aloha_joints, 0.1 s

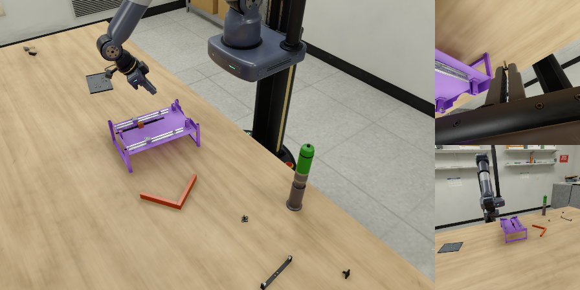R joints 7 62 76 4 74 15, 455 -29 123, -51 13 -85, -38 -92 9, 6. Torso joints 590. Base. Camera 936 974 842, -46 -58 -67, -79 61 1
[0.116, 1.083, 1.320, 0.076, 1.288, 0.258, 0.05, 0.590, 0.000, 0.000, 0.000]

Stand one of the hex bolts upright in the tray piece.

[0.012, 1.087, 1.326, 0.109, 1.340, 0.200, 0.00, 0.590, 0.000, 0.000, 0.000]
